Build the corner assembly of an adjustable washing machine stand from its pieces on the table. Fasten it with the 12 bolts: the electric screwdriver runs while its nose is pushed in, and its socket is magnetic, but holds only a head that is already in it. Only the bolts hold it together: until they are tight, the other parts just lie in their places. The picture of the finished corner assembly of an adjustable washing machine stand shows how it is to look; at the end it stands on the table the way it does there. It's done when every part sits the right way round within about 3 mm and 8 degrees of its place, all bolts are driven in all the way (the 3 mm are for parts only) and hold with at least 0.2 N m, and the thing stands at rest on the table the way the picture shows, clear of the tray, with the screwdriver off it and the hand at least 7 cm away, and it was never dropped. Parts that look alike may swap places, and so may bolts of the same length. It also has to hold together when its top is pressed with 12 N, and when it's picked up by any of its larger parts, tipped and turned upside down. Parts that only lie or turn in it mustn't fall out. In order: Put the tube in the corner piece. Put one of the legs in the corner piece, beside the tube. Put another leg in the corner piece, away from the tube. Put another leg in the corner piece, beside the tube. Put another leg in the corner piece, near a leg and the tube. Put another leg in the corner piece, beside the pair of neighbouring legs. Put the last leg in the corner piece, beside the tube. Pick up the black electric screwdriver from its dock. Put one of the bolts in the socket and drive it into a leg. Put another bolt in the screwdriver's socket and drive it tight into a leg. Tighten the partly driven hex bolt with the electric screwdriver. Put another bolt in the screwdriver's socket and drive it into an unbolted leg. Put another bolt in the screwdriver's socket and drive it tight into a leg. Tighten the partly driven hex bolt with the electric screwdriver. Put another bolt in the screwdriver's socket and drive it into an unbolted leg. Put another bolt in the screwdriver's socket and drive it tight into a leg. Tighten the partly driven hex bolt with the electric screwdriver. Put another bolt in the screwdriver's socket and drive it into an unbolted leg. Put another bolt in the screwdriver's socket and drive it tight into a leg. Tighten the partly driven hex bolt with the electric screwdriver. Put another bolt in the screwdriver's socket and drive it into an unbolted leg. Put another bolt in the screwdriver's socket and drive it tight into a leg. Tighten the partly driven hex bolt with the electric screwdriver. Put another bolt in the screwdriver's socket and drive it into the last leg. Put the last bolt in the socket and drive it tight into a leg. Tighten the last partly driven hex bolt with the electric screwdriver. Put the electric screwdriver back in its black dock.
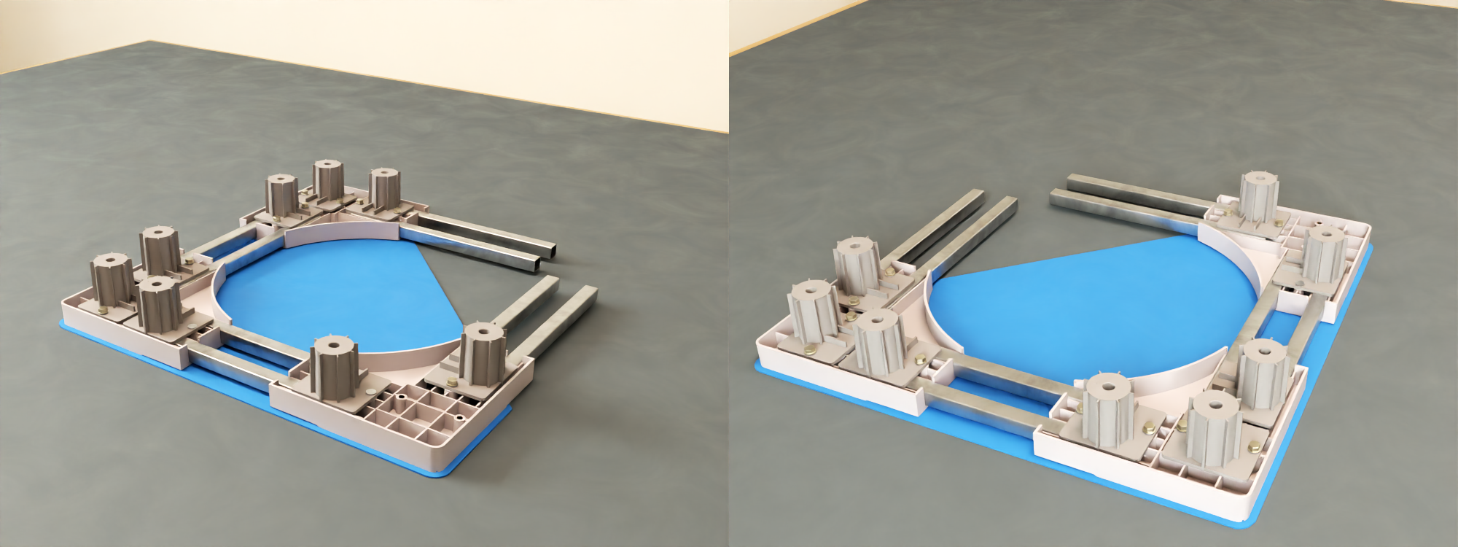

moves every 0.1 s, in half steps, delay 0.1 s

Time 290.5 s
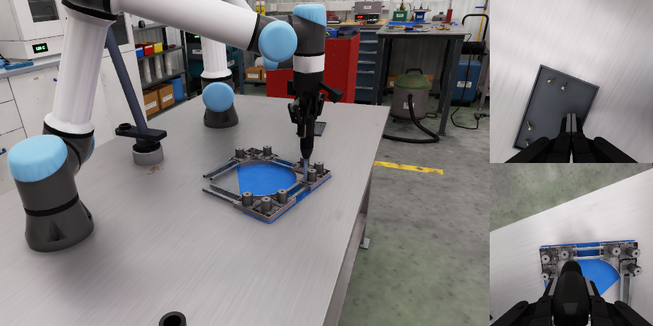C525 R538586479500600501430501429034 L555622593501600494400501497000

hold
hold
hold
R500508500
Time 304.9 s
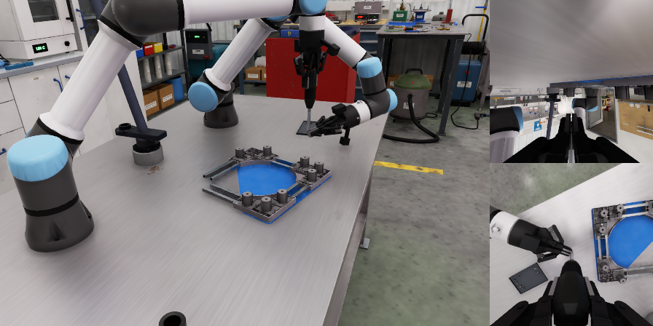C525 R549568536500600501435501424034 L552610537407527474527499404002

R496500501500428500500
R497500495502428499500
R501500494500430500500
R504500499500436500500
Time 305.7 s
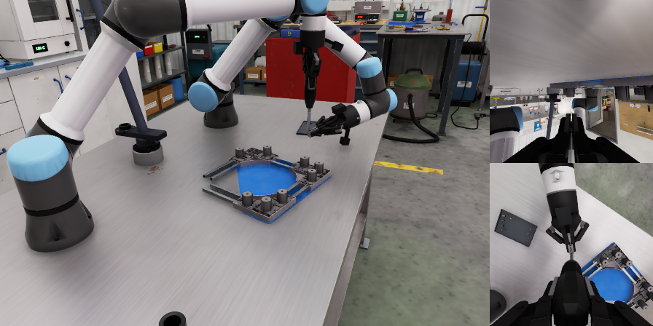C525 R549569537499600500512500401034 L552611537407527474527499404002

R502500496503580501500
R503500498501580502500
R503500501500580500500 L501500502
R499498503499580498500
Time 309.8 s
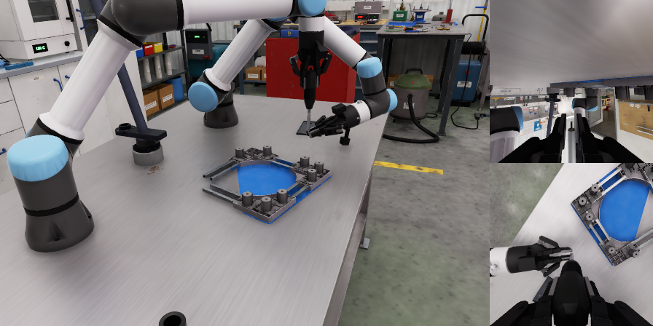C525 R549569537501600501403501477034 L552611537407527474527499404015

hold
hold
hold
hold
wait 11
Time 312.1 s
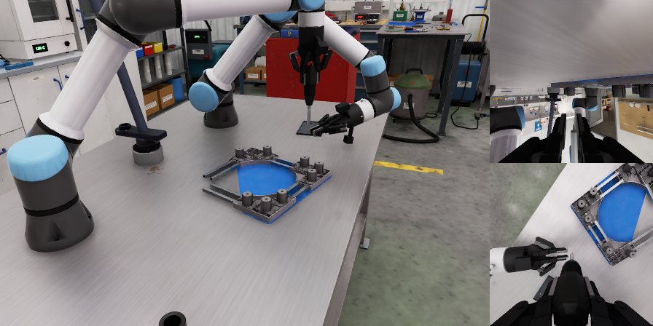C525 R547564533501600501403501474034 L557609539408528474526496404015

R464478406500484500500 L512500526463512474500
R461482408500484500500 L501504526458514470503
R459484410498484501500 L498506526456516467500
R457488421498484501500 L498504526458518466497
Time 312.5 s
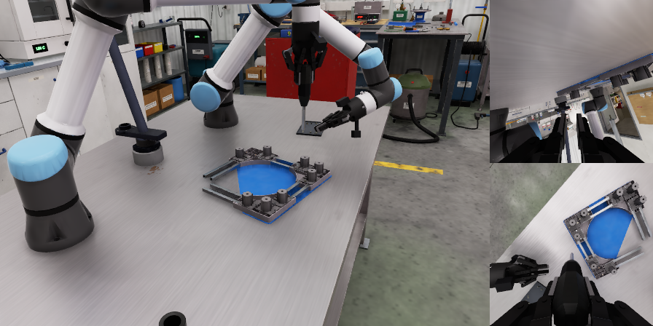C525 R539560513501600502407502463034 L559609545412539472514465407018

R453492433498484501500 L497504528458522466500
R447498453498484501500 L497506528461522466500
R445502474498484501500 L496504527462522468500
R441508494498484501500 L496502527462526465500
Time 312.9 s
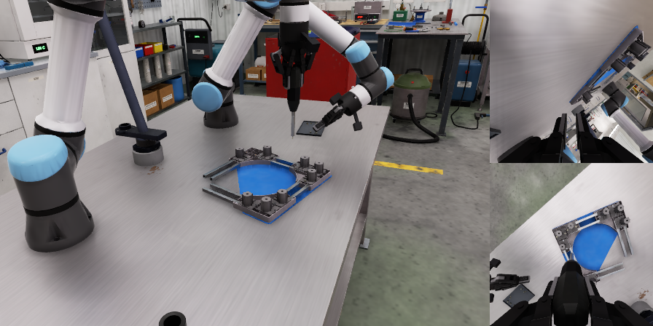C525 R530559500500600502412501453034 L559610550418550472490440421013

R432514509500484500500 L498504530462528465500
R430518528500484500500 L500504529465528466503
R423522544500484500500 L499506527465530466500
R422526552498484501500 L498506526467530464494
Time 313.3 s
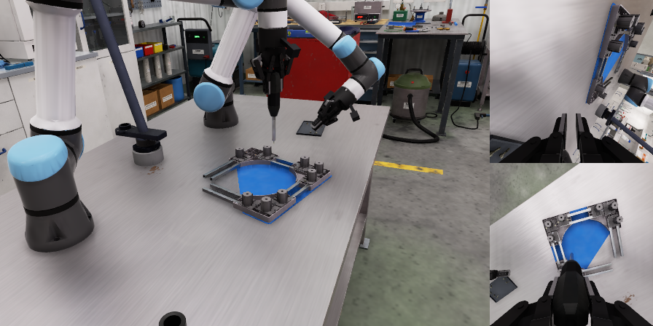C525 R515563502500600501418501442034 L558611557427562471459427446016

R421528558500484500500 L496506527467532464500
R427528553500484500500 L498504526470532465500
R435530550500486500500 L498504526471534467500
R447534540500490500500 L497504528472536466500
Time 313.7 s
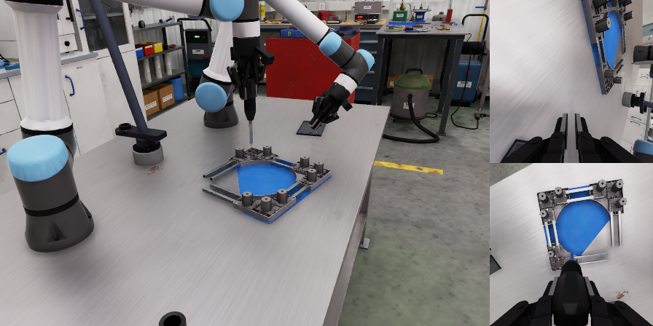C525 R497570515501600501427501432034 L558612563439574470428433482010

R465538523501494502500 L496506529474538464500
R482538509501496502500 L496504529474538464500
R493534504 L497504528477540465500
R497524502 L499504527478540464503
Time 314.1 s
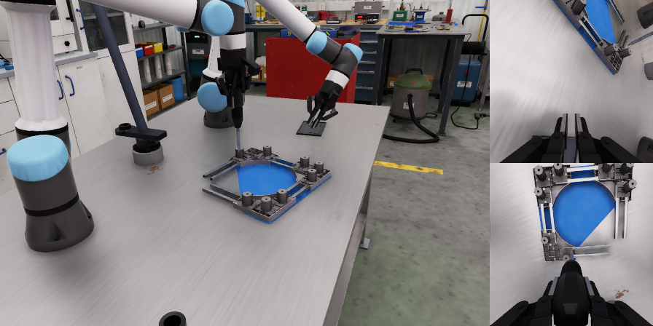C525 R490579520500600501430501429034 L557614569451582470413454517010

R500510500 L499504527479542466500
L498504526481542467495
L498504526482542466500
R500498500 L498508526486540468500
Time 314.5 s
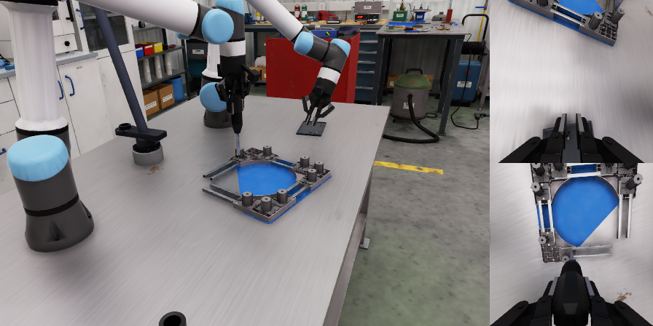C525 R490581520500600501430501429034 L557614575462588470414479546010

L499516520489534473500
L500522514492522481500
L497528507498510489500
L497524502501504497500
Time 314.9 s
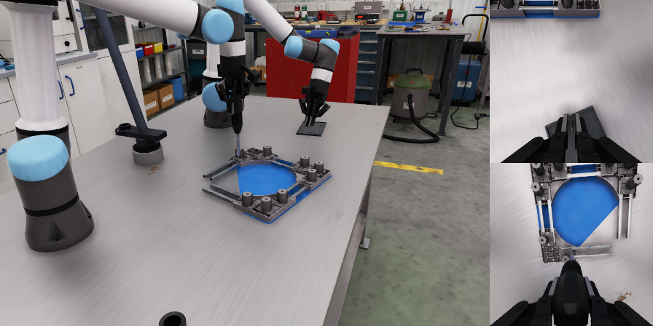C525 R490581520500600501430501429034 L556617579473592470426500567008

L500512500
hold
hold
hold
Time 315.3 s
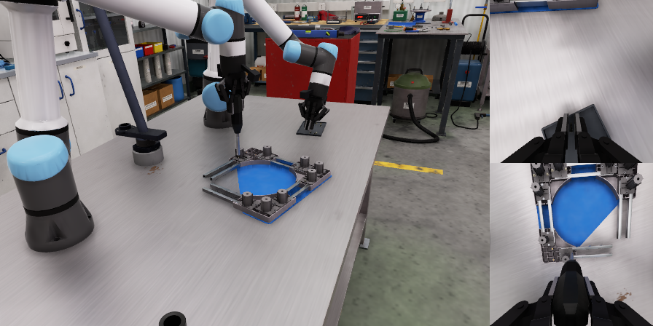C525 R490581520500600501430501429034 L556621579474592471427501569008

hold
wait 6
R499500503
R498504504
R499506503
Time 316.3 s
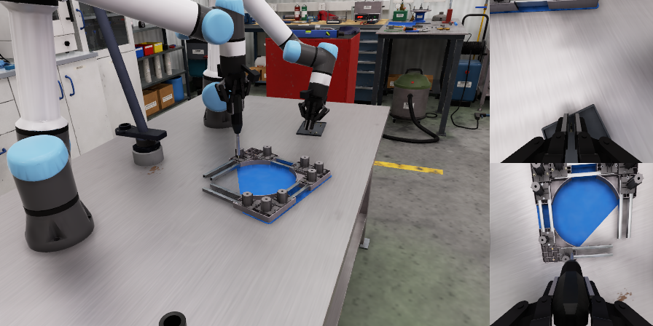C525 R490582520500600501430501429034 L556621579474592471427501569008

R500504500
R500502500
R498502501
hold
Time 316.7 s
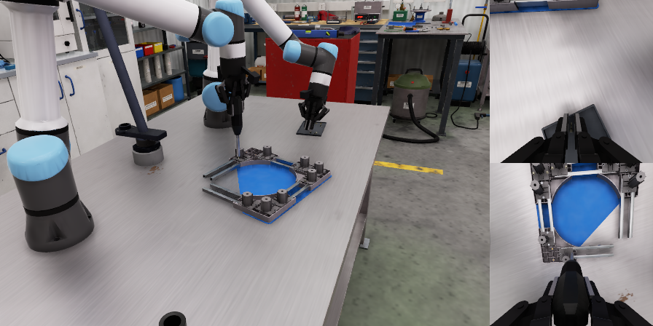C525 R490583520500600501430501429034 L556621579474592471427501569008

R500500500
R500500500
hold
R500500500
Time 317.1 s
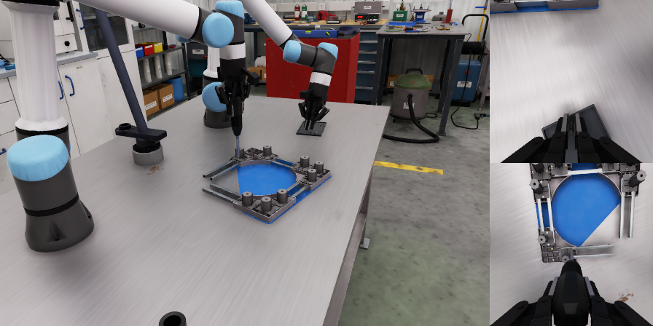C525 R490583520500600501430501429034 L556621579474592471427501569008

R500502500
R500502500
R500500500
R500500500
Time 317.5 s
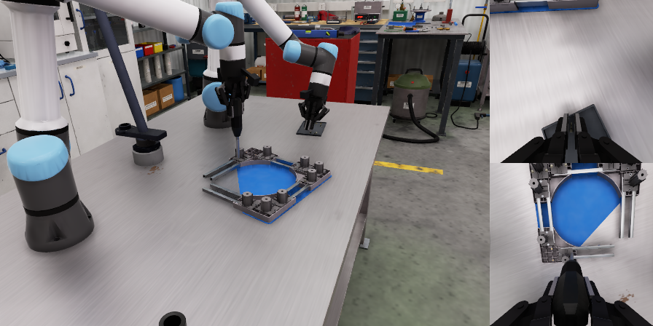C525 R490584520500600501430501429034 L556621579474592471427501569008

R500502500
R500502500
R500498500
hold
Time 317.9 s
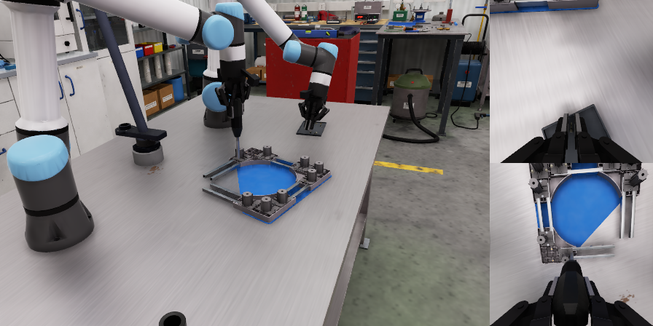C525 R490584520500600501430501429034 L556621579474592471427501569008

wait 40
L500502500
R500500500 L501508502
R501504502 L502514503
R501506502 L502514503
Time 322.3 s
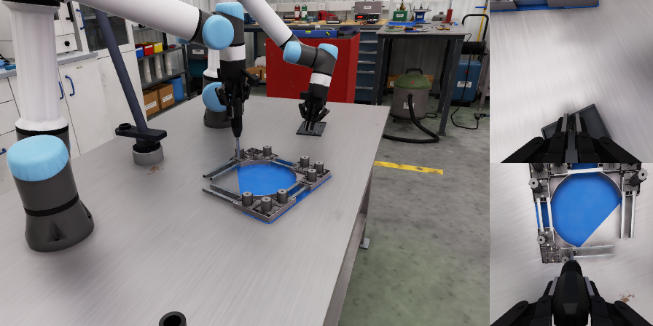C525 R490585521500600501430500429034 L557622580474592471427501569008

R500508500 L501512502
L500510500
R500506500 L499508498
R500506500
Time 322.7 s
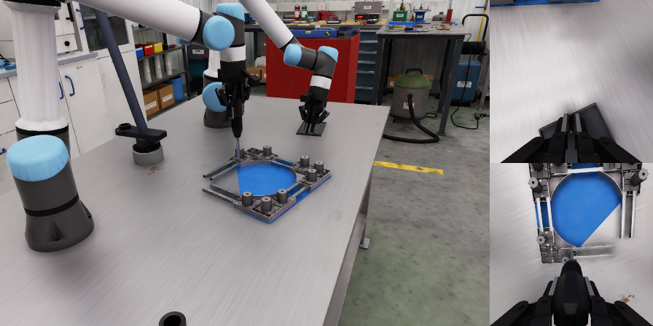C525 R490585521500600501430500429034 L557624580474592471427501569008

hold
R500506500
L499506498500500500495
R500506500
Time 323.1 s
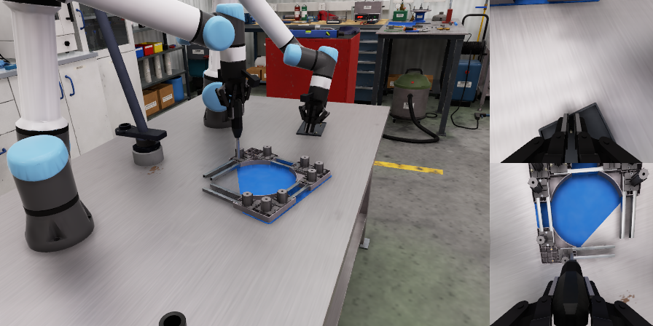C525 R490585521500600501430500429034 L557624580474592471427501569007

hold
R500506500
hold
hold
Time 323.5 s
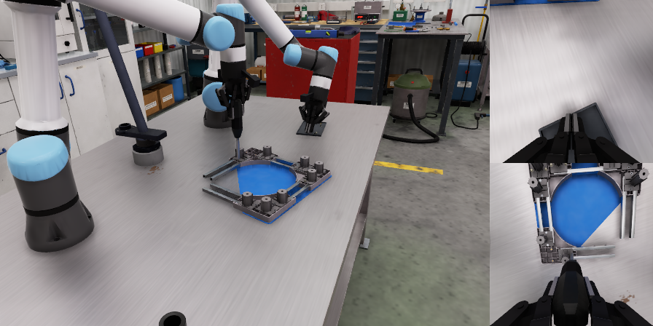C525 R490585521500600501430500429034 L557624580474592471427501569002

L499504498
L500492500
R500504500 L500480500
R500500500 L500482500
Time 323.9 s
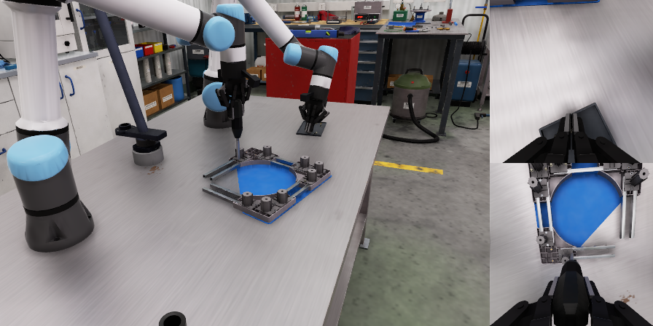C525 R490585521500600501430500429034 L557622580474592471427501569002

R500498500
hold
hold
hold
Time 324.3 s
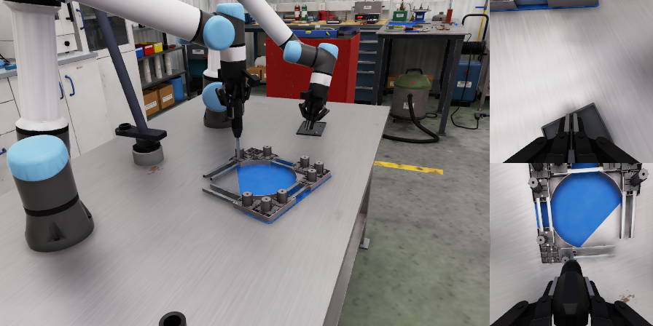C525 R490585521500600501430500429034 L557621580474592471427501569002

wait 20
R500492500 L500494500
R500474500 L500478500500498500500
R505452497 L502466496502492503500
R518440491500504500500 L502466489507482510500
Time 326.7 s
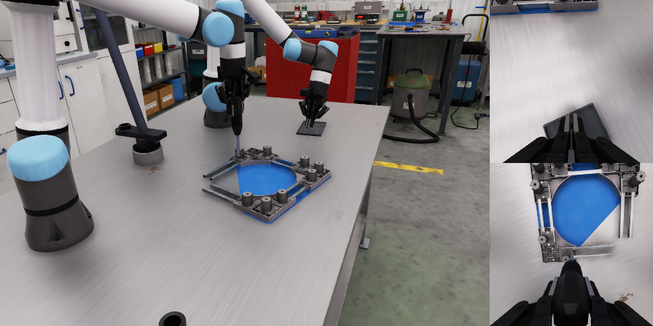C525 R490582520500600501430501429034 L557618580474592471426501568002

R538440482500510500500 L499474481511470519500
R563454468500516500500 L499486474515460526500
R583470459500520500500 L500494471520454530500
R591482463500522500500 L502496470520452530500
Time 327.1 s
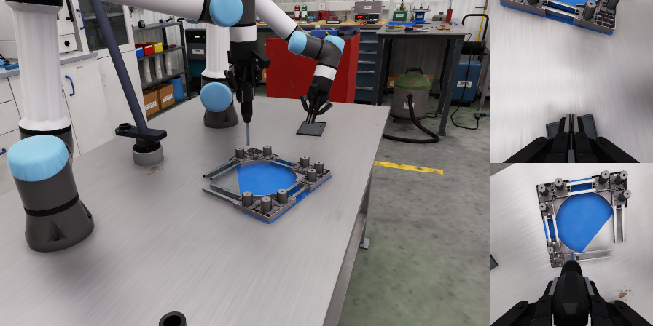C525 R503570514500600501423501437034 L557613574466590473412479542002

R590488473500524500500 L502498470520452530500
R587488493500524500500 L502498470522454529500
R580486516499524498500 L499498469524454529500
R572486539499522498500 L499496469526454528500
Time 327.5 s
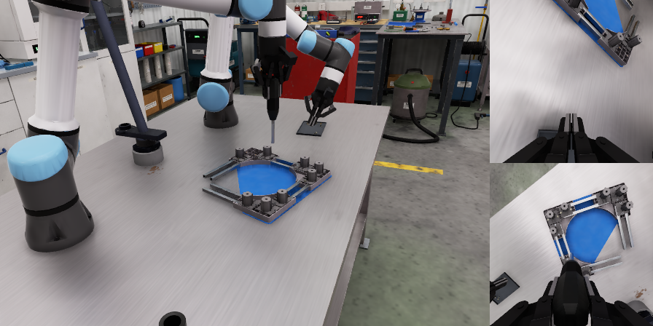C525 R520568512500600501414500450034 L557613568458586473410458509002

R568488558499522498500 L501498468527454530500
R563488576502522499500 L502498467526456528500
R558490579502522499500 L503498469528456527500
R555494572502518499500 L502496470530456528500
